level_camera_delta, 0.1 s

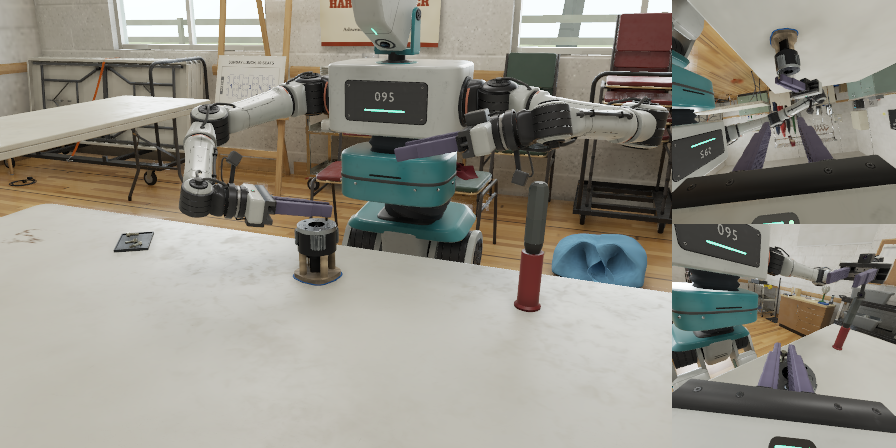R -29 378 1180, 94 19 28, 28 -1 -96, 13. L 131 242 1108, -87 26 41, -43 0 -90, 50. Base. Camera 515, 0 33 94, 100 1 0

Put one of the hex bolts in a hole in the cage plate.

R500504500500500500487 L500500500500500500500 B500500500
